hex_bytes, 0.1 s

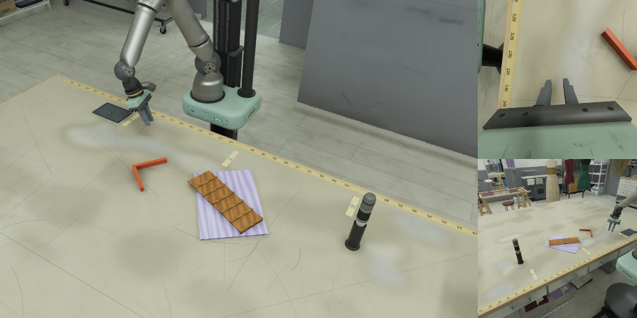R -315 946 1338, 33 94 -8, -24 0 -97, 22. Base. Camera 1030, 3 65 76, 100 -5 0

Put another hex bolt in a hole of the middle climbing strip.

71075F7B781E7E67A0CCC800800800
